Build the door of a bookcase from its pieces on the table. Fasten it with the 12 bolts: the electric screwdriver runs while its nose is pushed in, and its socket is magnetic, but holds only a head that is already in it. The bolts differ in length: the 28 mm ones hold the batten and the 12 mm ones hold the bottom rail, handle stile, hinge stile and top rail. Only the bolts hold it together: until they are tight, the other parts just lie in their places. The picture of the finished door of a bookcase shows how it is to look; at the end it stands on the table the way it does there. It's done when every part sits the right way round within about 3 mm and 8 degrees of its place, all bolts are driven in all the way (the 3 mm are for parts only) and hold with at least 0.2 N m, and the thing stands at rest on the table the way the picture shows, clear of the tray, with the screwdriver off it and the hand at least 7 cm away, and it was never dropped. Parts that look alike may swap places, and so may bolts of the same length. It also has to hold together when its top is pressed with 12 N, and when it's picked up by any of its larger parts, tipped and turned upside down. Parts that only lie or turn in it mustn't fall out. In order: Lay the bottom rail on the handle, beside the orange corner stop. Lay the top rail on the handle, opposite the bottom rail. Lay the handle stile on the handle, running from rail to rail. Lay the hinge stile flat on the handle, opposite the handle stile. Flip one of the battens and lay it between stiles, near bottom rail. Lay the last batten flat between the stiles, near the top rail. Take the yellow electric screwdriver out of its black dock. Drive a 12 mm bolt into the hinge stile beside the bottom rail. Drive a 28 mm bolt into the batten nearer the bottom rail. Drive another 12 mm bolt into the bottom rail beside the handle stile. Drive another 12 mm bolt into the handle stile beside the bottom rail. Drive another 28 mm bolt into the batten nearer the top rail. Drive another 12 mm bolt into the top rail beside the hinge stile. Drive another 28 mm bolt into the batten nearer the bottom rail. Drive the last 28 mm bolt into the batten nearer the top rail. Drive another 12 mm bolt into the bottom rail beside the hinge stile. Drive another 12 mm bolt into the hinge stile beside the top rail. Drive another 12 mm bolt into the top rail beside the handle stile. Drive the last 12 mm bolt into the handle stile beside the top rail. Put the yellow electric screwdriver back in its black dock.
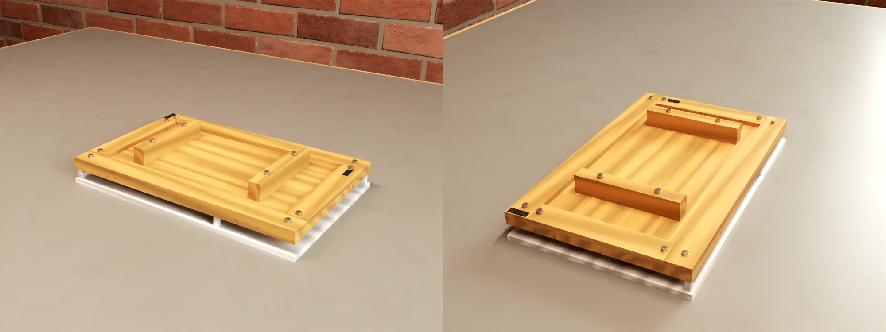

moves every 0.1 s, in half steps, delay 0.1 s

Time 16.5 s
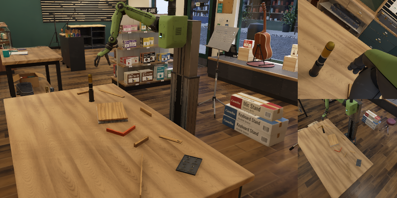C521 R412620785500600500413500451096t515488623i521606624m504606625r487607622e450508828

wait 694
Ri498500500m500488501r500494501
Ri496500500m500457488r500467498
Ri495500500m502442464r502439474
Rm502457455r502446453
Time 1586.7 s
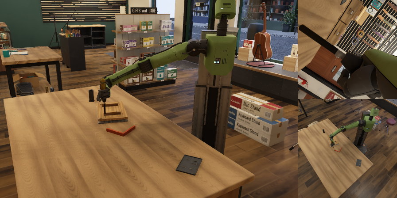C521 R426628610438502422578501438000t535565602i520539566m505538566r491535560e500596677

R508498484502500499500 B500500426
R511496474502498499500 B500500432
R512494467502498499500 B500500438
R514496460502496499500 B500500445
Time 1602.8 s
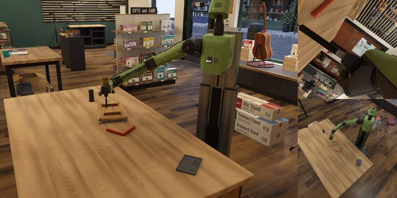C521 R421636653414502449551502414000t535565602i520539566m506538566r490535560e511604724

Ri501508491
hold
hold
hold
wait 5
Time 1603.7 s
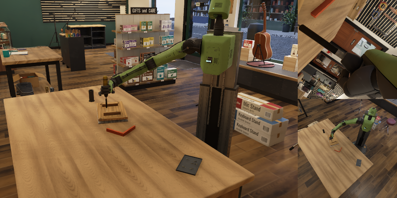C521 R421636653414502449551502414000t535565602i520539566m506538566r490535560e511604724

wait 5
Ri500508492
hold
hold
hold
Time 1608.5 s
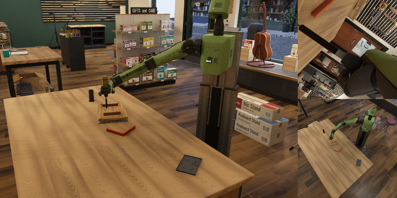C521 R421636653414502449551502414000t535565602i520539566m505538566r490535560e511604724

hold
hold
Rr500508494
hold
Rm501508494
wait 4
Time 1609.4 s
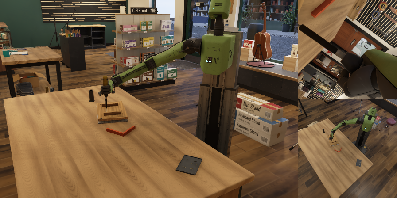C521 R421636653414502449551502414000t535565602i520539566m506538566r491535560e511604724

hold
hold
Rm499508494r499507494
hold
hold
hold
Rm500508495
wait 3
Ri501508491
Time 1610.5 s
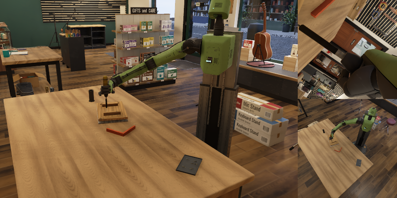C521 R421636653414502449551502414000t535565602i520539566m505538566r490535560e511604724

hold
hold
R504504505502500499500
R508510510503498501500
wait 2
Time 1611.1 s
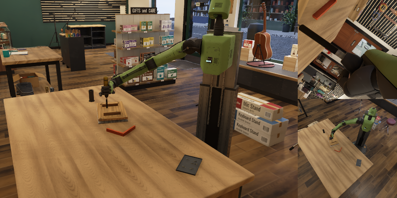C521 R422637654414502448552503414000t535565602i520539566m505538566r490535560e512604724

hold
hold
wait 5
Rr499508494
hold
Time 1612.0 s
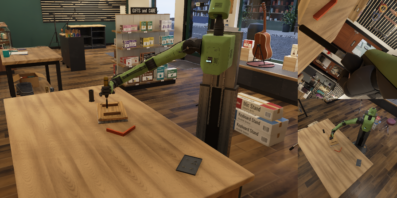C521 R422637654414502448552503414000t535565602i520539566m505538566r490535560e512604724

Ri500508492
hold
hold
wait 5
Rm500508494
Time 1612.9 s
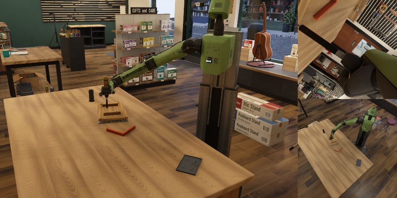C521 R422637654414502448552503414000t535565602i520539566m505538566r490535560e512604724

hold
hold
Ri501508491
hold
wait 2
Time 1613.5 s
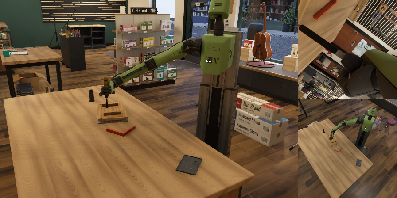C521 R422637654414502448552503414000t535565602i520539566m505538566r490535560e512604724

hold
Ri501508492
hold
Rm500508495
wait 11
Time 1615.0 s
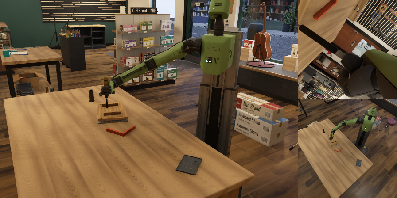C521 R422637654414502448552503414000t535565602i520539566m506538566r490535560e512604724

hold
hold
hold
hold
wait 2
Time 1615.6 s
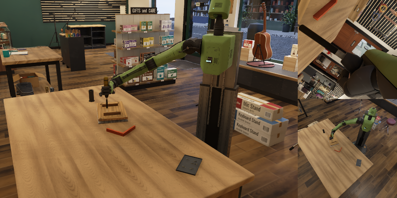C521 R422637654414502448552503414000t535565602i520539566m506538566r490535560e512604724

Rr500508494
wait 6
Rr499508494
hold
hold
hold
hold
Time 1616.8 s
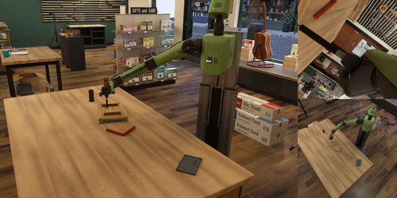C521 R422637654414502448552503414000t535565602i520539566m506538566r491535560e512604724

hold
hold
hold
hold
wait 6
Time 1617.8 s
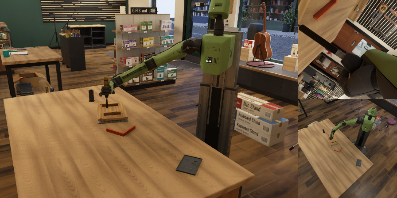C521 R422637654414502448552503414000t535565602i520539566m506538566r491535560e512604724

hold
Rm499508494r499508494
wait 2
R501500502
hold
R503500501
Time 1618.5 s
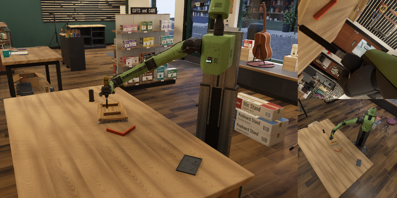C521 R422637654414502448552503414000t535565602i520539566m505538566r490535560e512604724

R502500499m500508495
hold
hold
R500500500501500497500
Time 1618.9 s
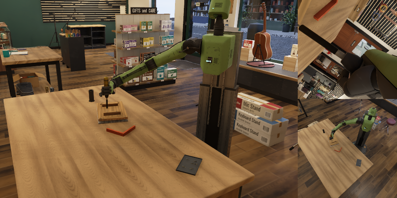C521 R422638654414502449551503414000t535565602i520539566m505538566r490535560e512604724

hold
hold
R501500502500500500500
R501502502m501508494
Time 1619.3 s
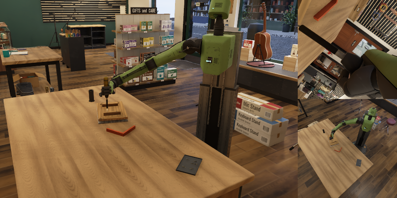C521 R422638655414503449551503414000t535565602i520539566m505538566r490535560e512604724

hold
hold
R500504500
hold
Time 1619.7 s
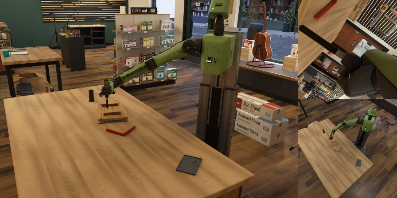C521 R422638655414503449551503414000t535565602i520539566m506538566r490535560e512604724

hold
hold
Rm499508495
hold
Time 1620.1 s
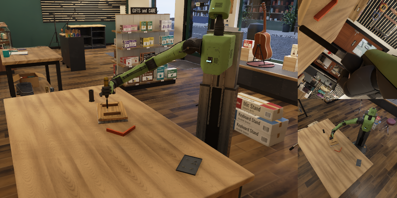C521 R422638655414503449551503414000t535565602i520539566m506538566r490535560e512604724

R500502500
R500500500
R500498500
R499498498
hold
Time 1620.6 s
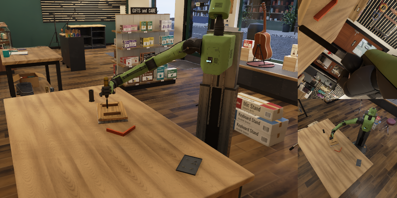C521 R422638655414503449551503414000t535565602i520539566m505538566r490535560e512604724

hold
R500498500
hold
Rm501508494
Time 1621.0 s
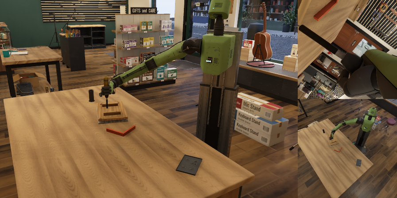C521 R422638655414503449551503414000t535565602i520539566m505538566r490535560e512604724

R500500500
hold
Ri500508491
hold
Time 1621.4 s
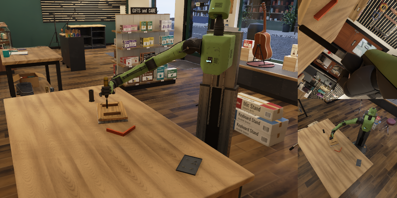C521 R421638655414503449551503414000t535565602i520539566m506538566r490535560e512604724

R500502500
Rm499508495
R500502500500502500500i501508491
hold
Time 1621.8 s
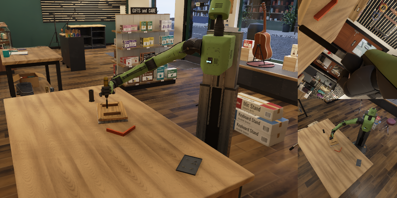C521 R421638655414503449551503414000t535565602i520539566m505538566r490535560e512604724

hold
hold
R500502500
hold
hold
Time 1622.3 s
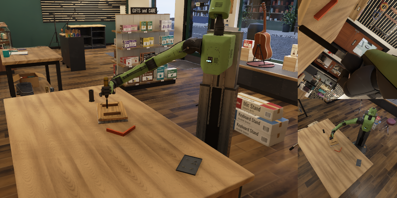C521 R421638655414503450551503414000t535565602i520539566m505538566r490535560e512604724

hold
R500500500
R500498500500498500500m501508495
hold
R499498498
hold
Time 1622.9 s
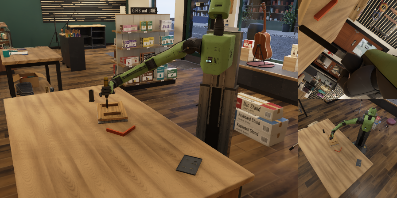C521 R421638655414503449551502414000t535565602i520539566m506538566r490535560e512604724

R500498500
hold
hold
Ri501508492m499508494r500508494
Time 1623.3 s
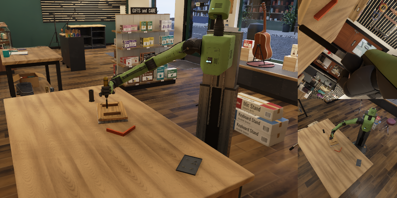C521 R421638655414503449551503414000t535565602i520539566m506538566r490535560e512604724

hold
R502500499500502500500
hold
hold
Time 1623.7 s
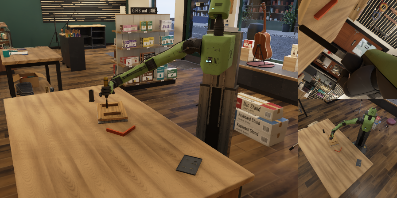C521 R421638655414502449551502414000t535565602i520539566m505538566r491535560e512604724

R500502500
Rr499508494
hold
hold
hold
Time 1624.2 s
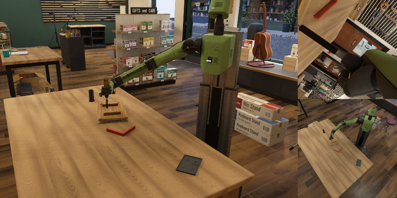C521 R421638655414503450550502414000t535565602i520539566m505538566r490535560e512604724

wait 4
R500500500m501508495
R500496500500498500500
hold
hold
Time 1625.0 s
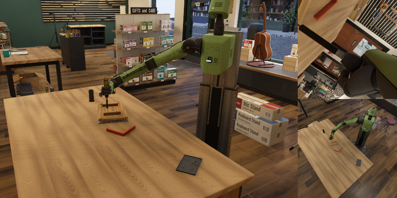C521 R421638655414503449551503414000t535565602i520539566m506538566r490535560e512604724

R501496497
hold
Rm499508494
hold
Ri501508491
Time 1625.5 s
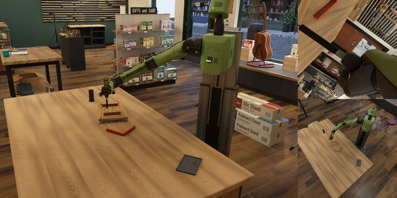C521 R421637655414502449551502414000t535565602i520539566m506538566r490535560e512604724

hold
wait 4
Rm500508495
hold
hold
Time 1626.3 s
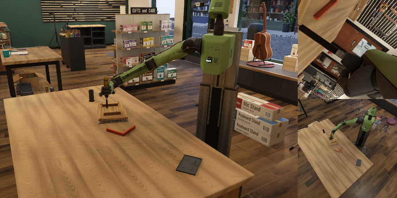C521 R421637655414502449551502414000t535565602i520539566m505538566r490535560e512604724

hold
hold
hold
hold
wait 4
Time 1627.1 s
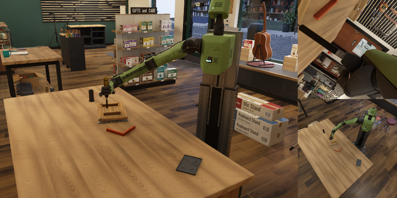C521 R421637655414502449551502414000t535565602i520539566m505538566r490535560e512604724

hold
hold
hold
hold
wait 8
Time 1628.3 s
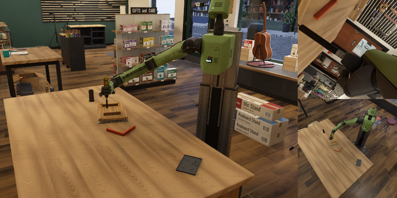C521 R421637655414502449551502414000t535565602i520539566m505538566r490535560e512604724

Rm500508494r499508494
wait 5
Ri500508492
hold
hold
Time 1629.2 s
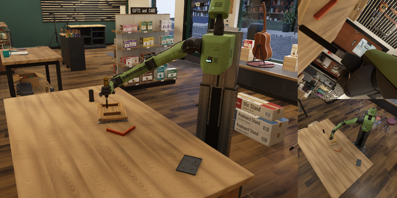C521 R421637655414502449551502414000t535565602i520539566m505538566r490535560e512604724

hold
hold
hold
hold
Ri501508492m500508495
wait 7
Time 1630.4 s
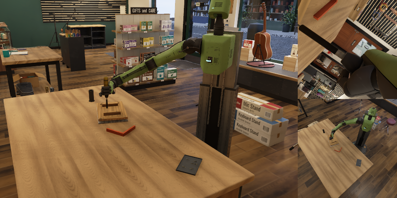C521 R421637655414502449551502414000t535565602i520539566m506538566r490535560e512604724

hold
hold
hold
hold
hold
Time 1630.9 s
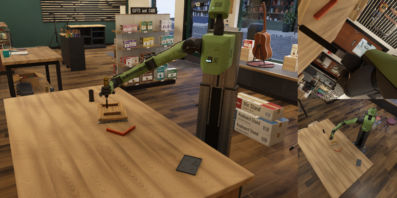C521 R421637655414502449551502414000t535565602i520539566m506538566r490535560e512604724

hold
Ri501508491m500508494
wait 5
R500500500501500497500
hold
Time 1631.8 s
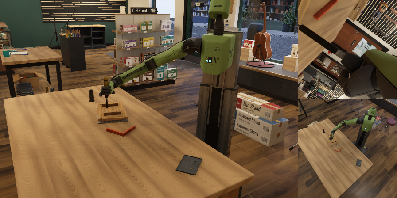C521 R421637655414502449551502414000t535565602i520539566m506538566r490535560e512604724

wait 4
R500498500502500499500
R500500500
hold
hold
hold
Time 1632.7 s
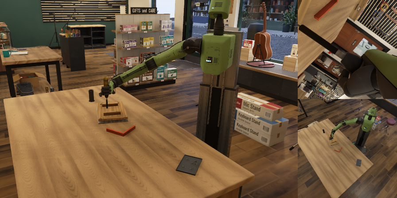C521 R421638655414503450550503414000t535565602i520539566m506538566r490535560e512604724

R501502502r500508494
Rm499508495
R500502500
R500502500500500500500
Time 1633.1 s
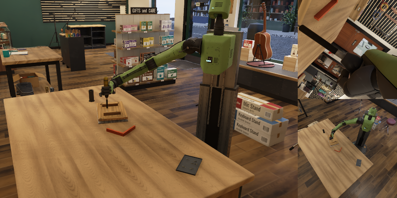C521 R421638655414503450551503414000t535565602i520539566m505538566r491535560e512604724

hold
hold
hold
Rm500508495
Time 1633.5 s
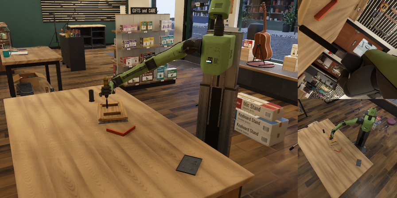C521 R421638655414503449551503414000t535565602i520539566m505538566r491535560e512604724

hold
R500500500r499508494
R500496500500500500500
hold
hold
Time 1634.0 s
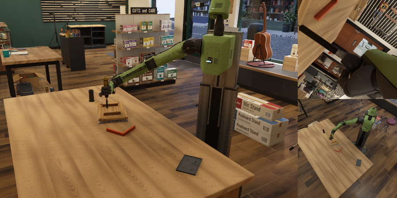C521 R421638655414504449551503414000t535565602i520539566m505538566r491535560e512604724

Rm501508494
hold
R503496501500500500500
hold
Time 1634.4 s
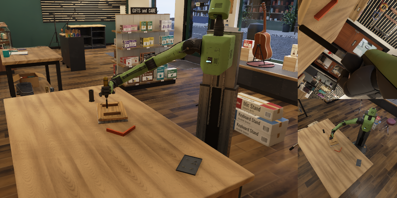C521 R421638655414503449551503414000t535565602i520539566m506538566r490535560e512604724

R502498499i501508492
hold
Rm499508495
R500500500
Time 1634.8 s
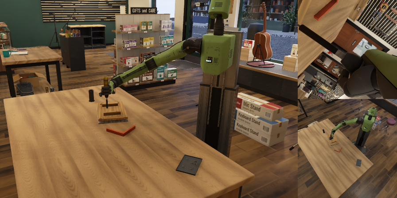C521 R421638655414503449551503414000t535565602i520539566m506538566r490535560e512604724

hold
hold
hold
R500502500
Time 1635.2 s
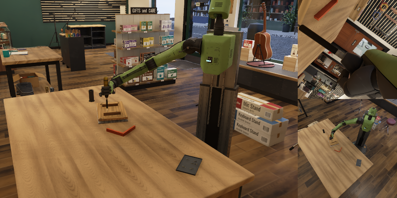C521 R421638655414503449551503414000t535565602i520539566m505538566r490535560e512604724

Rm500508494
hold
hold
hold
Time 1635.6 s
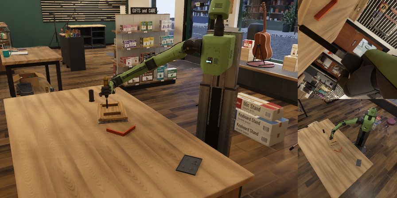C521 R421638655414503449551503414000t535565602i520539566m505538566r490535560e512604724

hold
hold
R500500500
R502496499
R501496497
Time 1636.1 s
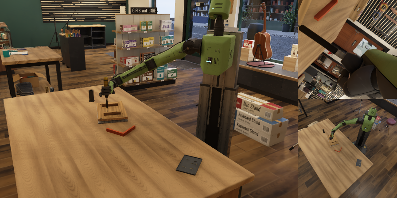C521 R421638655414504449551503414000t535565602i520539566m505538566r490535560e512604724

R503496497
hold
hold
hold
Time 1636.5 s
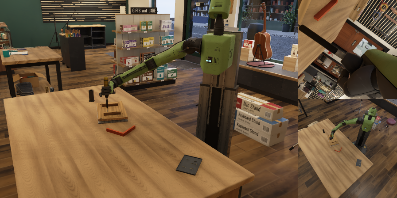C521 R422638655414503449551503414000t535565602i520539566m505538566r490535560e512604724

hold
R502498499
hold
hold
R500500500
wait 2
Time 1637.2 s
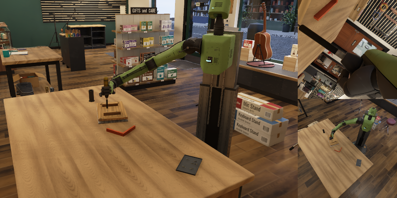C521 R421638655414503449551503414000t535565602i520539566m505538566r490535560e512604724

Ri500508491
R502500499
hold
hold
